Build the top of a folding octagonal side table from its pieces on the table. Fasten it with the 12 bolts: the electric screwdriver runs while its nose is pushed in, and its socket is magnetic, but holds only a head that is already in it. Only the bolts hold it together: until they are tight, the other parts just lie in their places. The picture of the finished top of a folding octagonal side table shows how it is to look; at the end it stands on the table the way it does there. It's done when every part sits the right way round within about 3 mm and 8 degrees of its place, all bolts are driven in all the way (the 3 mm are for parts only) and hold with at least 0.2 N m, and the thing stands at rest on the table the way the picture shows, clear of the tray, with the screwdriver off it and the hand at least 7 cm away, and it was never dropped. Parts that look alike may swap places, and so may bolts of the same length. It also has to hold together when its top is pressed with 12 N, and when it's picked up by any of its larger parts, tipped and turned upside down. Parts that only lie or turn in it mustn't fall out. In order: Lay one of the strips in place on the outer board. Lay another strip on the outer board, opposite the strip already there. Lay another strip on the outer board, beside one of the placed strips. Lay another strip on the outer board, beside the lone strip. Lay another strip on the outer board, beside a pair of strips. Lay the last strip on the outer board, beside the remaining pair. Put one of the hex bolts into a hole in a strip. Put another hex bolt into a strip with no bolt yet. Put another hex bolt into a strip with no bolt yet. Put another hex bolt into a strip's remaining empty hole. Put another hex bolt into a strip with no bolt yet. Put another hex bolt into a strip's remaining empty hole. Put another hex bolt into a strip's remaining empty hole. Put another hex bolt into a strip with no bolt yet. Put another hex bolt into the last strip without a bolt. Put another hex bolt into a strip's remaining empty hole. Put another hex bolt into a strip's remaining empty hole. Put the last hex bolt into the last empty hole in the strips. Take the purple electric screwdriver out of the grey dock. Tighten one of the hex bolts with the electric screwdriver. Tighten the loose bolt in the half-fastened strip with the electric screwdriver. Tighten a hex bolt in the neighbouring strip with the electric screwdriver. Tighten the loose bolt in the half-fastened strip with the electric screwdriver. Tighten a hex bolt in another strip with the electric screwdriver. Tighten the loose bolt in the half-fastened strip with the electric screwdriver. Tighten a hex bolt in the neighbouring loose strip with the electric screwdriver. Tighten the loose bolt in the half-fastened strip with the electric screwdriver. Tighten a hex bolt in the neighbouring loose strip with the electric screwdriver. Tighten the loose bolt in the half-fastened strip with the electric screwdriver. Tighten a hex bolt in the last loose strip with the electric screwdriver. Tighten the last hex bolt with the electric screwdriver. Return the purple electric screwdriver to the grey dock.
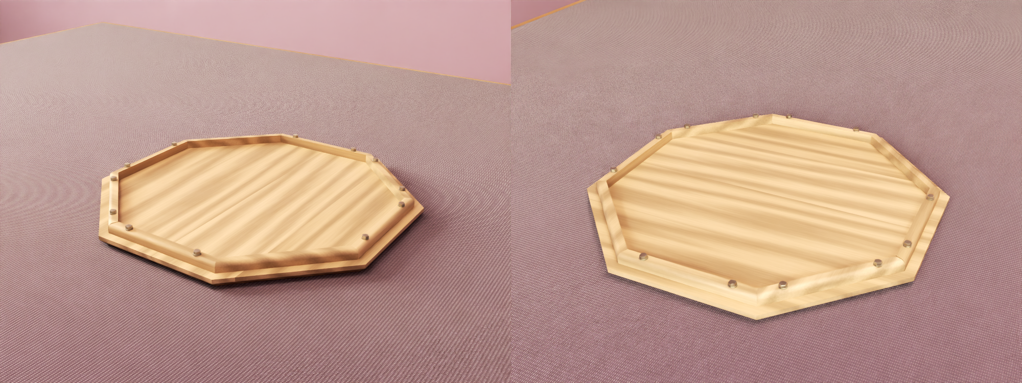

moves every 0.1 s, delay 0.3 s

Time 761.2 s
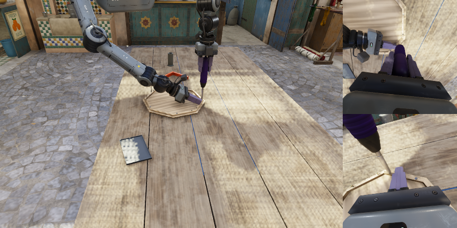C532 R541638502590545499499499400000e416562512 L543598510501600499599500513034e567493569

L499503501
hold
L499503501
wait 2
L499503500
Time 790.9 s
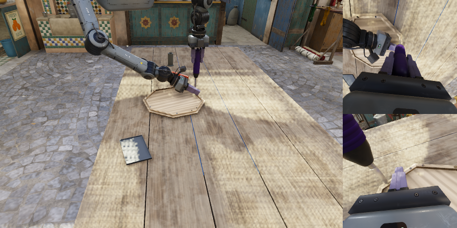C532 R542638527589545488487500401000e414568521 L537597538501600499599499513033e577494587

L500502501
L499503501
hold
hold
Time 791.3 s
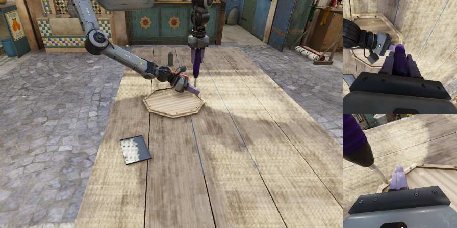C532 R542638527589545488487500401000e414568521 L537597537501600499599500513033e577494587

L499502501
hold
L499503501
hold
L499503501
hold
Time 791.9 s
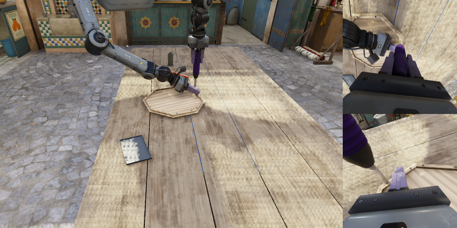C532 R542638527589545488487500401000e414568521 L537597537501600499599499513033e577494587

L499503500
hold
hold
hold
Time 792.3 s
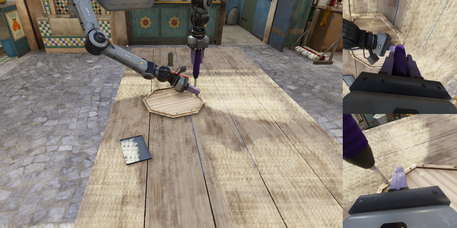C532 R542638527589545488487500401000e414568521 L537598537501600499599499513033e577494587

hold
L499502501
hold
Le499498499
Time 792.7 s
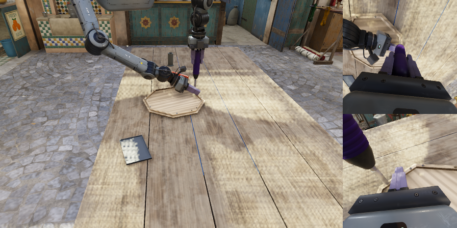C532 R542638527589545488487500401000e414568521 L537598537501600499599499513033e577494587

L499503500
R497505500
hold
hold
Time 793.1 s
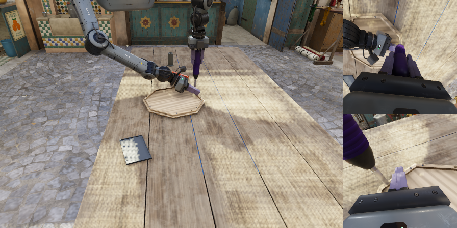C532 R542638527589544488487500401000e414568520 L537598537501600499599499513033e577494586

R498505501
hold
L499503501
hold
